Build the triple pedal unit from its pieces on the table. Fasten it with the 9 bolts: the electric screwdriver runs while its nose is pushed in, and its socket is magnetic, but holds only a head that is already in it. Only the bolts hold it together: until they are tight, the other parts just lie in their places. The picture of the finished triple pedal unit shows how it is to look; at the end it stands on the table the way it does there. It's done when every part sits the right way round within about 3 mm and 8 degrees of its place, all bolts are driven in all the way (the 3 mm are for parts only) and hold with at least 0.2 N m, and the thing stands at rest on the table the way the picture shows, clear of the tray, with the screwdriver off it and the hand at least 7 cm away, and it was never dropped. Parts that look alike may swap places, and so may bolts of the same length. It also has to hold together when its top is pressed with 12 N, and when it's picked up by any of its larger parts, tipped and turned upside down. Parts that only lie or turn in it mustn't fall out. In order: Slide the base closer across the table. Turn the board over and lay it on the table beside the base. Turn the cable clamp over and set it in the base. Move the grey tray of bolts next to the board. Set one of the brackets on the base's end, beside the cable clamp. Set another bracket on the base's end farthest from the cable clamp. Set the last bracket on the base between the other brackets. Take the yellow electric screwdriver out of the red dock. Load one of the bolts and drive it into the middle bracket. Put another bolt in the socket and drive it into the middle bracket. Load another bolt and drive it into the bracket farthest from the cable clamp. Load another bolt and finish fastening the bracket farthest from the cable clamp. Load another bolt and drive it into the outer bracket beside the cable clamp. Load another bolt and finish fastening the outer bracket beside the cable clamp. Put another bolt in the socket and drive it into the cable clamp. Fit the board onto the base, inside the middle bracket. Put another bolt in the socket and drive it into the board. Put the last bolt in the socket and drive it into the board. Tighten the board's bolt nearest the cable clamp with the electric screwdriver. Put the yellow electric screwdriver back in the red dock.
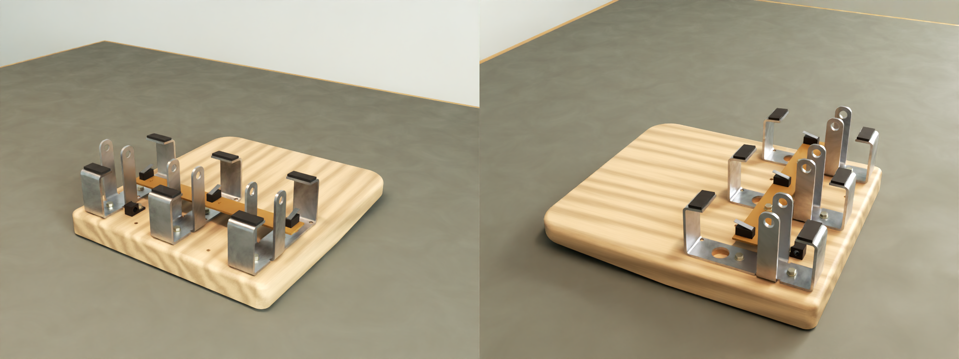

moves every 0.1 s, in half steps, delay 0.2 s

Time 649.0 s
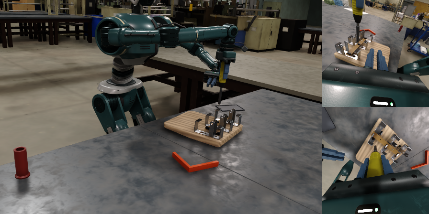C518 R586585609499600500526500403033e517536578 L575603645465523409407499536010e563571760

R507522493
R503508499
hold
hold
R500498500
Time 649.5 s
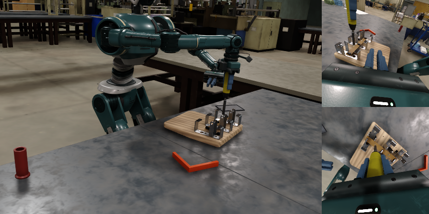C518 R589594604499600500526500403033e518541579 L575603645465523409407499536010e563571760

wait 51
R499502502
R499504502
R500508500
R500512500
R500512500
